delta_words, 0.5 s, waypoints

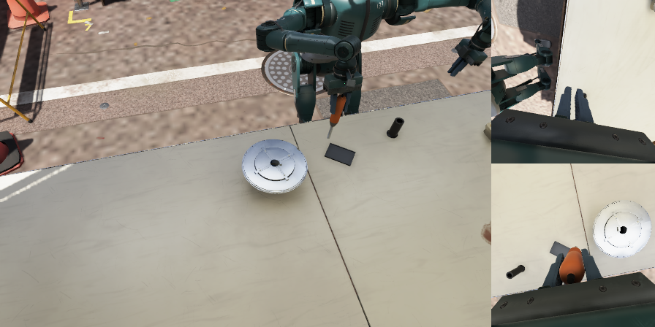R 314 819 783, 5 97 -26, -98 0 -22, 32. L 858 920 1089, -25 97 -6, 22 0 -98, 9. Base. Camera 1914, 0 83 56, 100 0 0

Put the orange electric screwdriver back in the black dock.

R right 168 down 12 away 80 close 32 L right 0 open 1 B500500500
